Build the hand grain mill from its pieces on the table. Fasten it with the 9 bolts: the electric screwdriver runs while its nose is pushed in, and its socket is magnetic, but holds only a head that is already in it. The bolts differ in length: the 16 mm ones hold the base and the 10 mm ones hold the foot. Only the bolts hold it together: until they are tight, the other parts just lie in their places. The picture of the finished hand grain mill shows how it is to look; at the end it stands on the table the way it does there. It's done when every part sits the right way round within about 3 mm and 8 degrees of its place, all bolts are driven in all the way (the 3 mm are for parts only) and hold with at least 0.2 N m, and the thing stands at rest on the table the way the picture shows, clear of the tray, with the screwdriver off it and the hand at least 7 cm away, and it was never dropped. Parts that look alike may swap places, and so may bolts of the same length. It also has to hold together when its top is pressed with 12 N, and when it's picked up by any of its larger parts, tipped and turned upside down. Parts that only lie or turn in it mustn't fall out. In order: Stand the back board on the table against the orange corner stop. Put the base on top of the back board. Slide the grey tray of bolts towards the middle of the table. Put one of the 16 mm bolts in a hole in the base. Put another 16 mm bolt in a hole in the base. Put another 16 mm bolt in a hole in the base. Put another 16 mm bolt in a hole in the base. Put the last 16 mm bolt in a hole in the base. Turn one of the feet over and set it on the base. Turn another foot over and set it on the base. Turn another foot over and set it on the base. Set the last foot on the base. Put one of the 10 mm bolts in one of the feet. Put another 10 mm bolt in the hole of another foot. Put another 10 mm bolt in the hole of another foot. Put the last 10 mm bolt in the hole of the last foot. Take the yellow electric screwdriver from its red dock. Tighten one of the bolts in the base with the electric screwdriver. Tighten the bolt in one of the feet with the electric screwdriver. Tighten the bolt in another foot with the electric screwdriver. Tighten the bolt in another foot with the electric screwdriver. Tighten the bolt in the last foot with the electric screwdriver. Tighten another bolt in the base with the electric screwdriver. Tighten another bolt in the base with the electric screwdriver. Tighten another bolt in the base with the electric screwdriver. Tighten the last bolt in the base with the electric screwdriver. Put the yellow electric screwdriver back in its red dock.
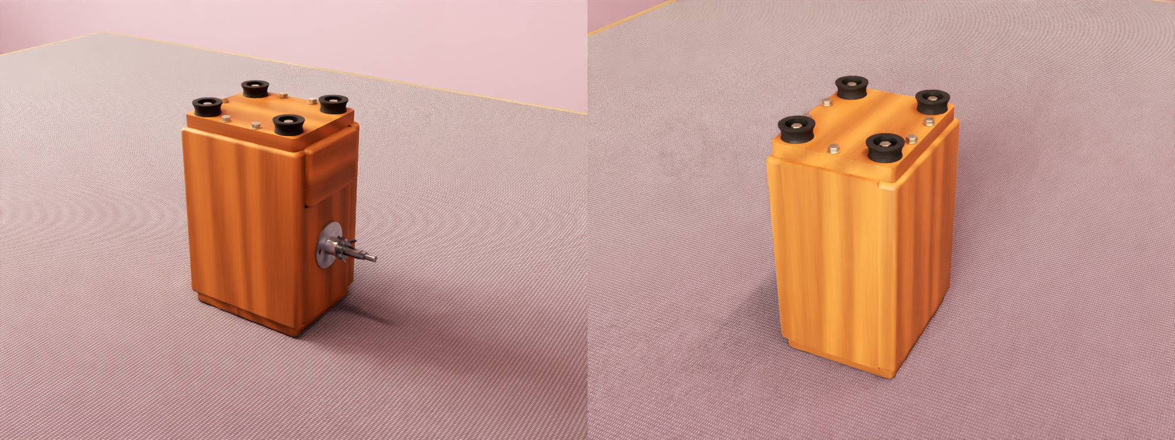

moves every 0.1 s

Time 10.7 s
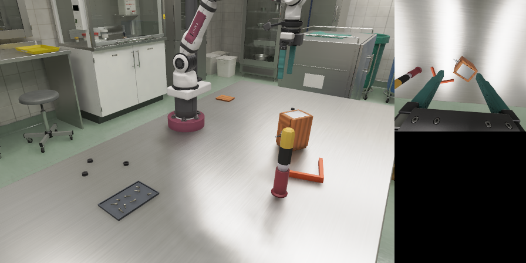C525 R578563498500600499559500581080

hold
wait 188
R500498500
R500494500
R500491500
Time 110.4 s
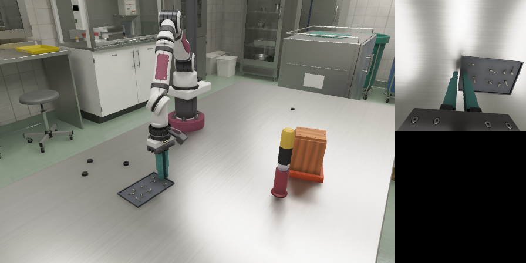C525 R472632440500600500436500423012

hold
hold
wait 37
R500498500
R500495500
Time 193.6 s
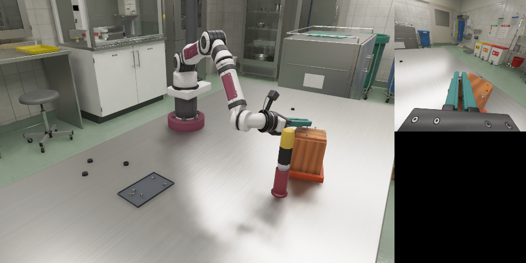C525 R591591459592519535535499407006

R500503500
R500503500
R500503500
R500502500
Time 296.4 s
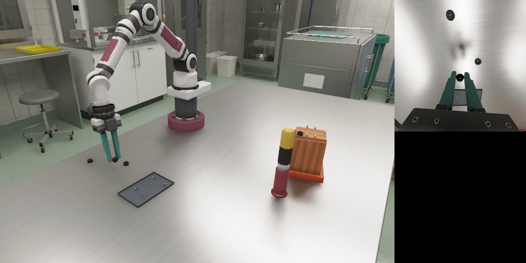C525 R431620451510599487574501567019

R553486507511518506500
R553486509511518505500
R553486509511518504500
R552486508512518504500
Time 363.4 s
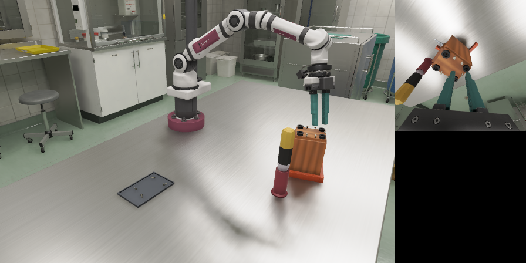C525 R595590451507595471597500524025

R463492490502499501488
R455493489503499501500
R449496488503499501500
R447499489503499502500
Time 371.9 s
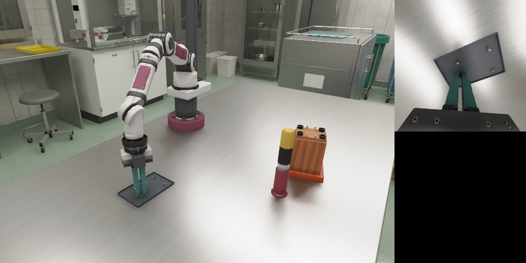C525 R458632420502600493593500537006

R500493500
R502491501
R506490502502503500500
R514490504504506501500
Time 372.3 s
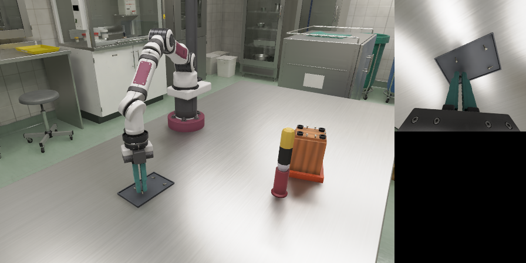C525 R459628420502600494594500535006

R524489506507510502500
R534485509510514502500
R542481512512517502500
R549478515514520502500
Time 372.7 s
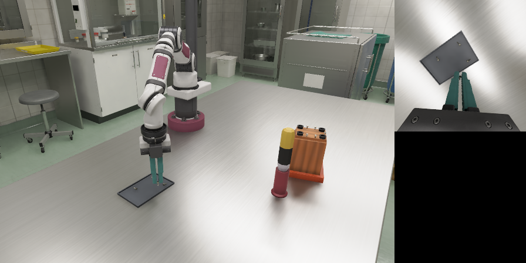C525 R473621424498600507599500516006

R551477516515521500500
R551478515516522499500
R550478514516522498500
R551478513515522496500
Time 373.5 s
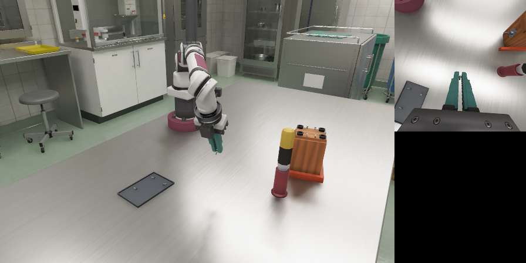C525 R519601436523587543588500453006

R555479515513523490500
R553479514512523489500
R554479514511523488500
R556479514510523487500
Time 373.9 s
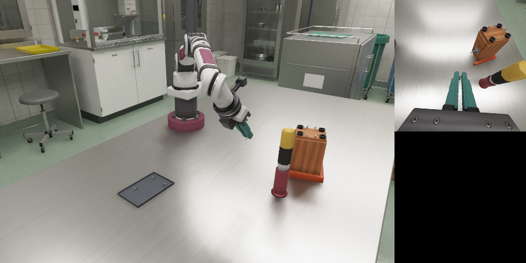C525 R542593442549574546568500426006

R556480513509523486500
R557483512508524485500
R557486510507524485500
R557489508506524485500
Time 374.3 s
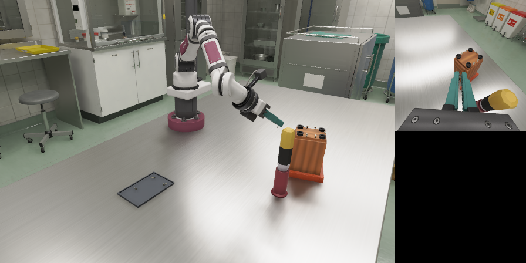C525 R567585447576556532539499408006

R556493507504524484500
R555497507503523485500
R551500507502521487500
R543502507501518489500
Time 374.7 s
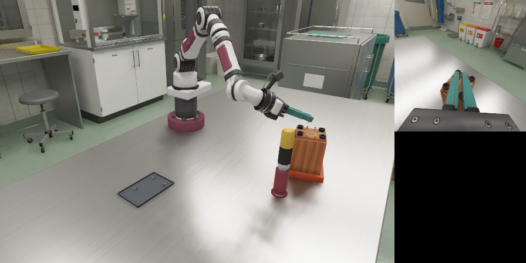C525 R591583450593537507508500400006

R532504506500514491500
R520507504499509494500
R511508502499505497500
R505510500
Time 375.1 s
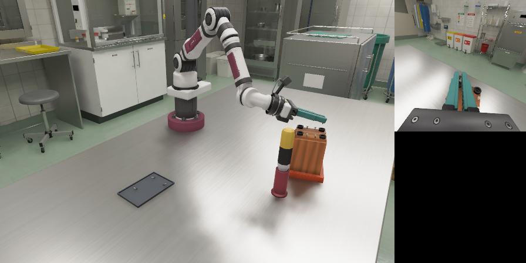C525 R601586452596528493493499400006

R501510499
R500507500
R499505500
hold
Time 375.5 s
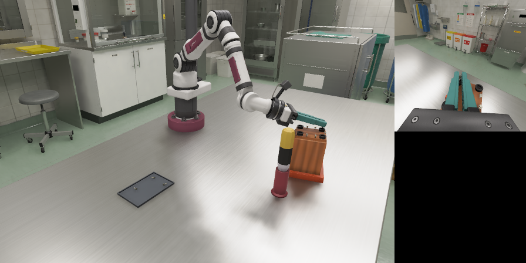C525 R601589452596528493493499400006

hold
hold
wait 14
R501501501
R501502501500500501500
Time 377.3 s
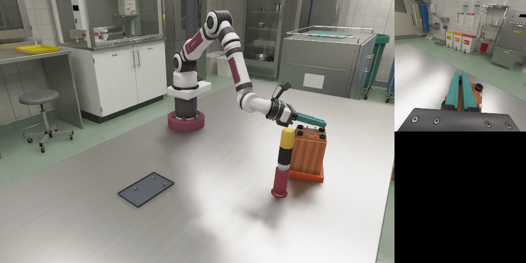C525 R601589452596528493493499400006

R501503501
R500502501500500501500
R500501501
hold
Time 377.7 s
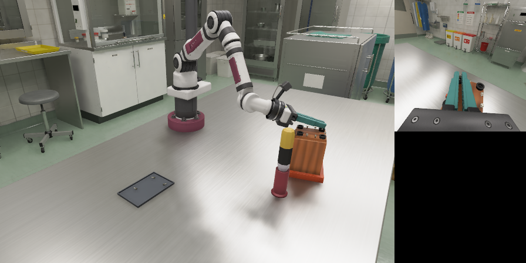C525 R601590453595529493493499400006

hold
R500501500
hold
R500500500
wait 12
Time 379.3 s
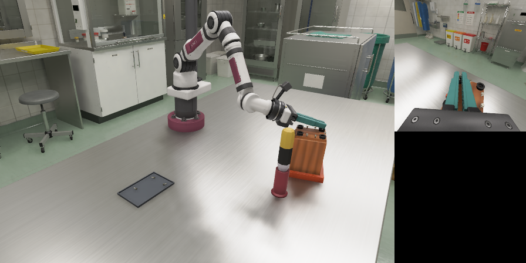C525 R601591453595529493493499400006

R500500500499500501500
R500500500498500502500
R500501500
R500502500
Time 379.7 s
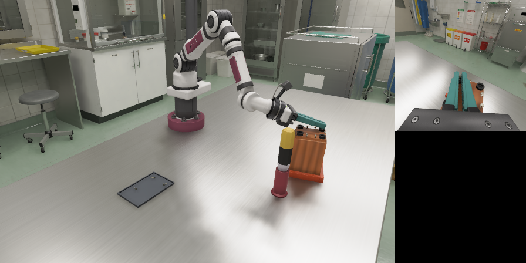C525 R601591453595531492493497400006

R500502500
R500502500
hold
hold
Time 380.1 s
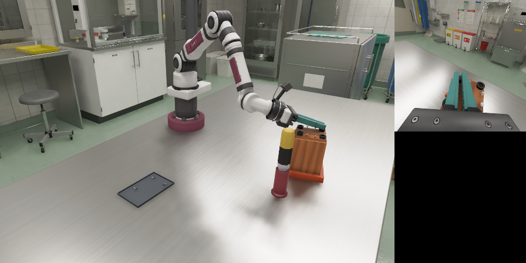C525 R601591453595531492493497400006

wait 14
R500500500500500500514
R500500500500500500505
hold
hold
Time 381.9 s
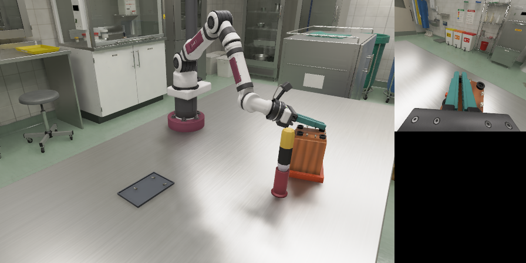C525 R601591453595531492493497400006

hold
hold
hold
hold
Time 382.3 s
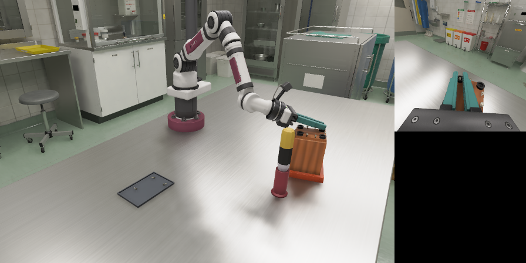C525 R601591453595531492493497400011

hold
hold
hold
hold
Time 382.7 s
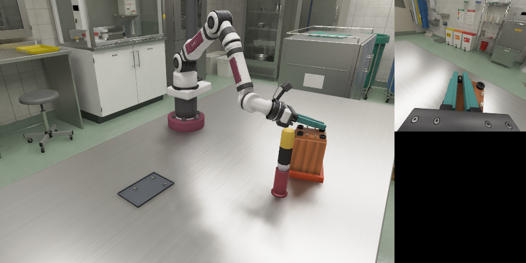C525 R601591453595531492493497400011

hold
hold
hold
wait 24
R498497500
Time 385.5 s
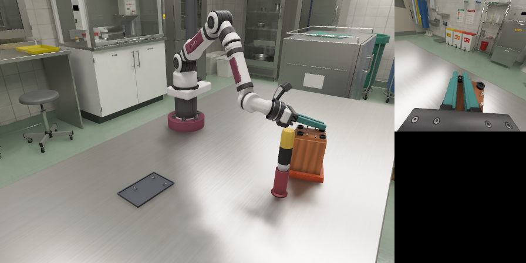C525 R601591453595531492493497400011

R497493501
R495490500
R492488499500500501500
R487490497500501502500
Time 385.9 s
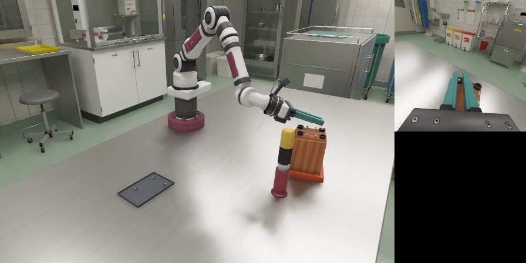C525 R598587453595532492493497400011

R481493495501502504500
R470495493501504507500
R460495491501505511504
R452497490502506513500
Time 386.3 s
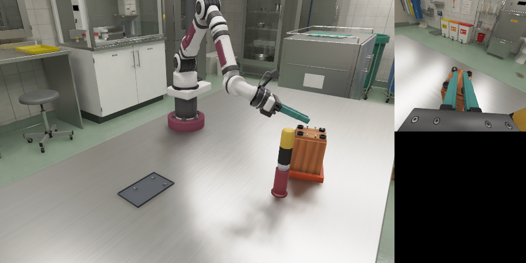C525 R584584449589543487487497401011

R447500490503507514500
R445504490503508515500
R444508490504508516500
R444512490504507516500
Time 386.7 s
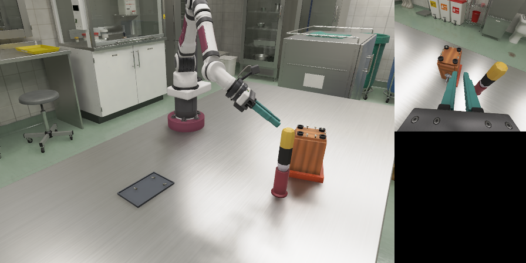C525 R560587445576561480476498403015

R443514490504507516500
R443517489505508516500
R445518488505508515503
R445519487505507515500
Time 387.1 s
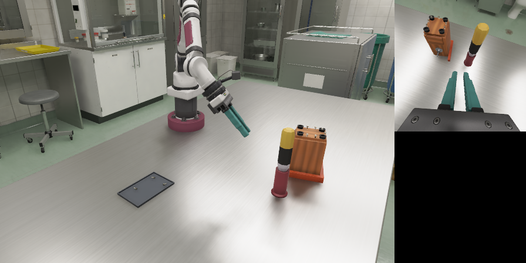C525 R535594440559577477466498406015

R444519487506507515500
R443520487506508514494
R444520487506508514500
R445521488507507514500
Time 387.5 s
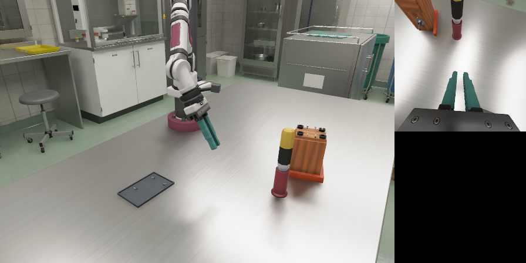C525 R511602435541589480456500410012

R446521489507507514500
R446521489507508514500
R444521488507508514500
R444521487508507514500
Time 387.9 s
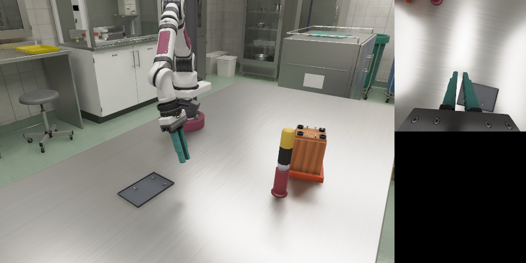C525 R487611430522597487447500415012

R446521486508507514500
R448520486508507514500
R448519488508507513500
R453517490507507512500
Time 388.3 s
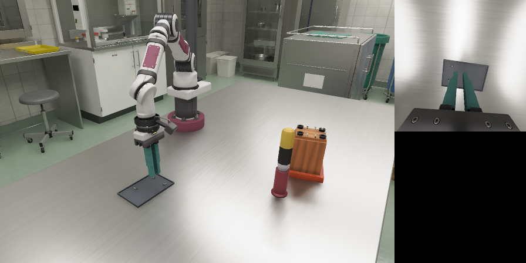C525 R465619425504600498439501421012

R459515492506506510500
R471514495504504507500
R482514497503502505500
R491513499
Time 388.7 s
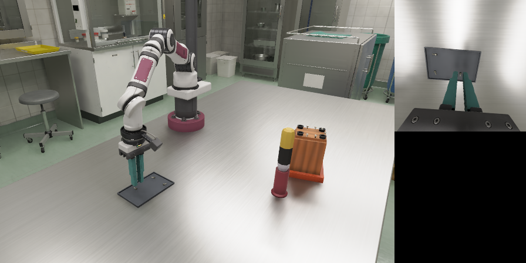C525 R454625423495600505435501424012

R496511500
R499509500
R500507500
R500505500
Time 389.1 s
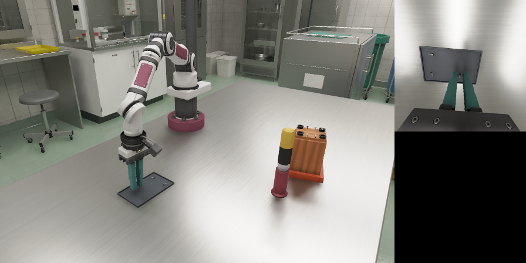C525 R453629424495600505435500424012

hold
hold
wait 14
R501501500
R501502501
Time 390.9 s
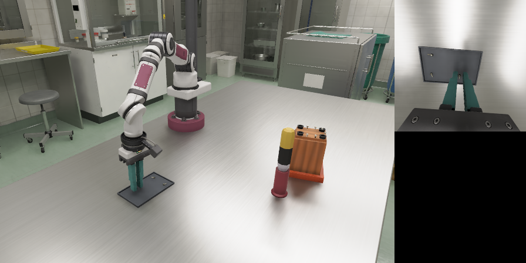C525 R454630424495600505435500424012

R501503501
R500503500
R500503500
R500502500
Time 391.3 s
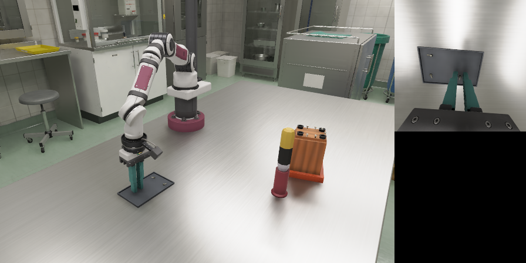C525 R454631424495600505435500424012

R500502500
R500502500
R500501500500501500488
hold
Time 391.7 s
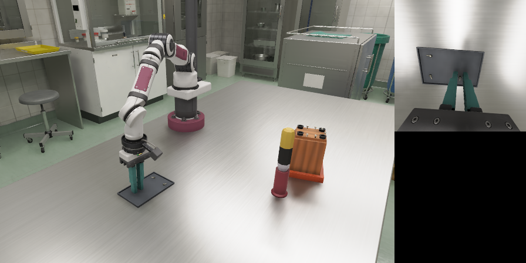C525 R454632424495600505434500425012

hold
hold
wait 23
R500499500
R500497500
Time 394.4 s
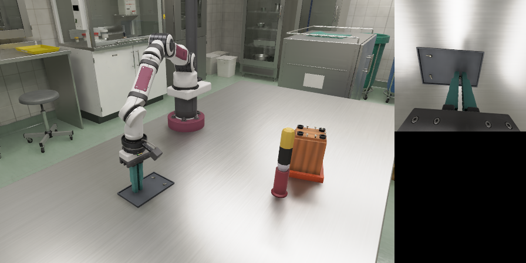C525 R454631424495600505434500425006

R501494500
R503492501
R506491501499499499500
R513491501498499497500
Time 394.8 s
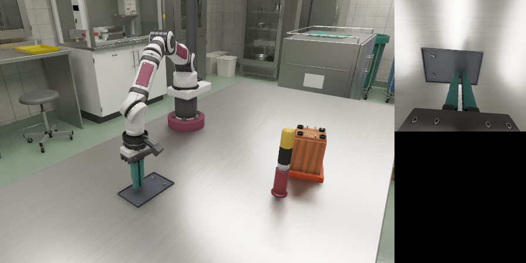C525 R455628424495600504435500424006

R522489502496499495500
R532486504494499493500
R541483506493498490500
R548481507492498488500
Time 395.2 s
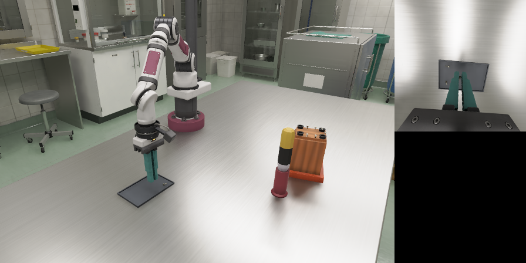C525 R468622425504600495436499423006

R551480507492498488500
R553479508492498487500
R553479509492497487500
R552480508491497487500
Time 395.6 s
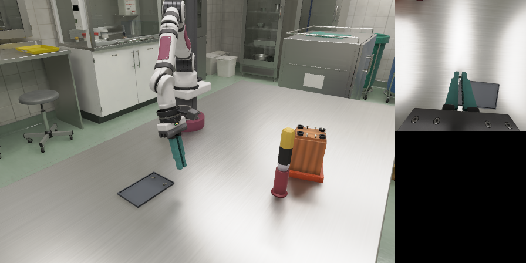C525 R491613429521596483439499421006

R553480508491498486500
R553480508492498486500
R553480508492497487500
R553480507492497487500
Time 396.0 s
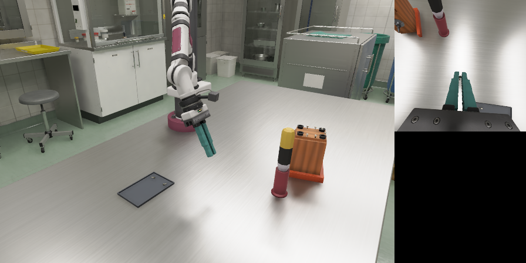C525 R514605432539588471441500419006

R553480506492497487500
R555480506491497486500
R555480506491497486500
R554481506492497486500
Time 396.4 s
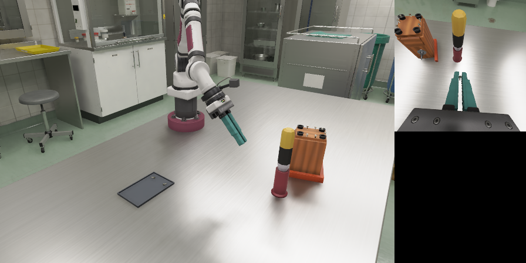C525 R537596435555575463444500417006

R554481505492497486500
R555481504491498486500
R557482504491498486500
R557484503491497485500
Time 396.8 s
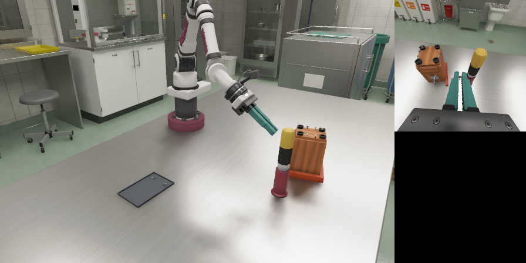C525 R561589437569558457447500415006

R556486503492497485500
R555490503492498486500
R553494504492498487500
R546496505493498488500
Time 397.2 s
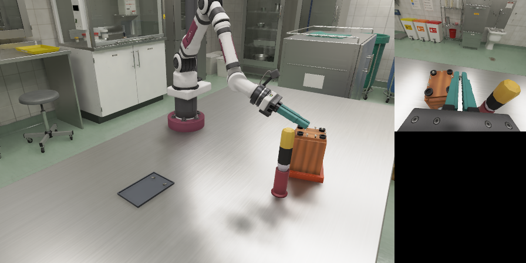C525 R585584438580539454450501414006

R537499504495498491500
R524503503497499494500
R513506501498500496500
R506508500
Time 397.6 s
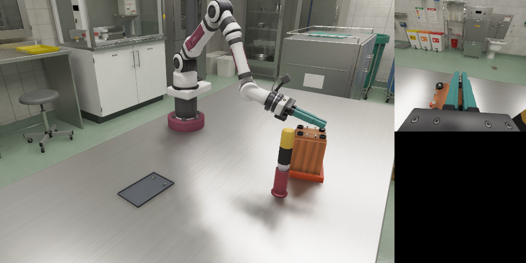C525 R596585440584528453451501413006

R502509500
R500508500
R499506500
hold
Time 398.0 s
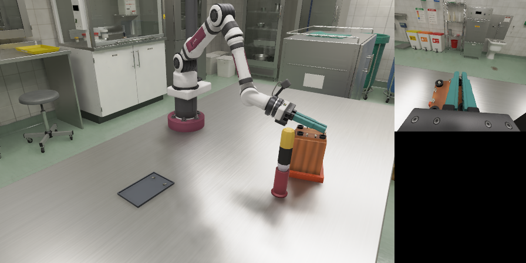C525 R596589440584528453451501413006

R500501500
hold
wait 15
R500502500499500501500
R500503500498500501500
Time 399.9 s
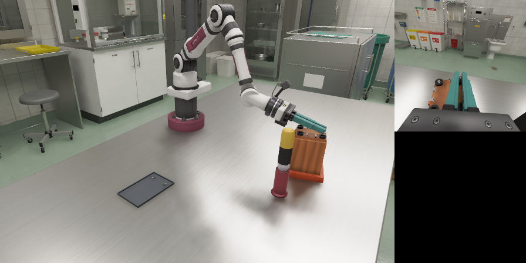C525 R596589440584528453451500413006

R500503500498500501500
R500503500
R500503500499499501500
R500503500
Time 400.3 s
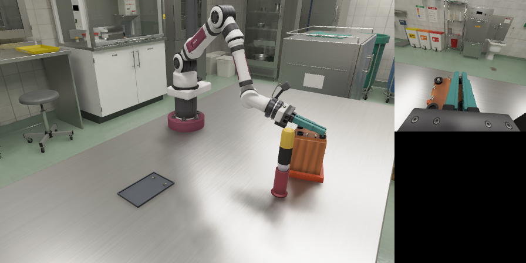C525 R596590440584528453452497413006

R500503500500500500500
R500502500
hold
hold
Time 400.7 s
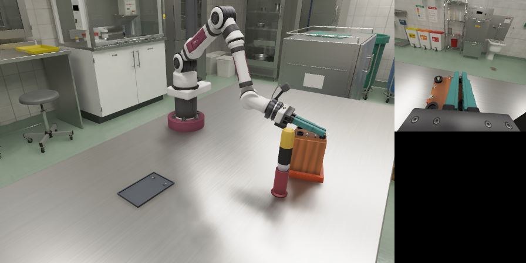C525 R596591440584528453451498413006

hold
hold
hold
hold
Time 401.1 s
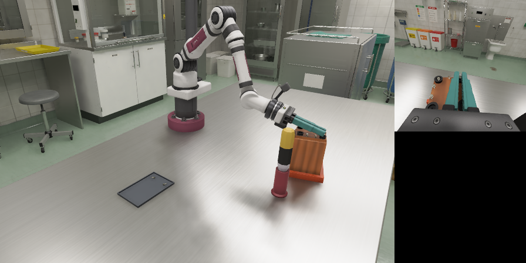C525 R596591440584528453451498413006

hold
hold
hold
hold
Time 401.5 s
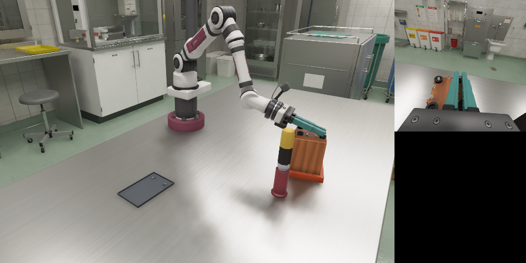C525 R596591440584528453451498413006

hold
hold
hold
hold
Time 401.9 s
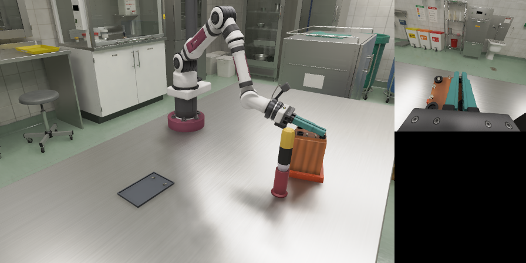C525 R596591440584528453451498413006

hold
hold
hold
R500500500499500500500
